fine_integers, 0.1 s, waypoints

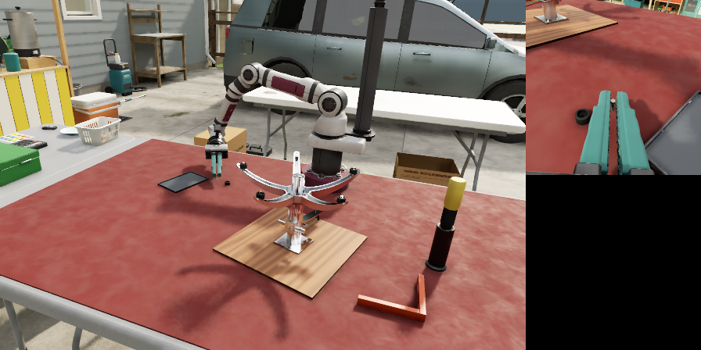R 164 -342 41, 84 44 -32, 45 -89 -3, 6. Camera 1217 218 557, -86 -32 -40, -36 93 3
16397,-34236,4051,-22788,-5137,-16236,607

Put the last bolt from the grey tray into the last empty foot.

15918,-33389,4057,-22768,-5173,-16216,26
